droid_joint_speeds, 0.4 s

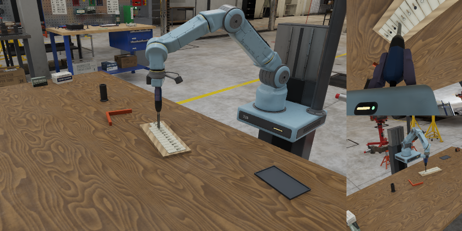R joints 10 44 -10 74 -13 74 3, 650 -169 170, 0 -1 -100, 71 71 0, 28. Torso joints 456. Base. Camera 1269 695 551, -58 -71 -40, -78 63 0

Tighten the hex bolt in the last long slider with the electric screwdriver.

[0.01, 0.02, 0.01, -0.03, -0.01, 0.05, -0.03, 1.00, 0.000, 0.000, 0.000, 0.000]
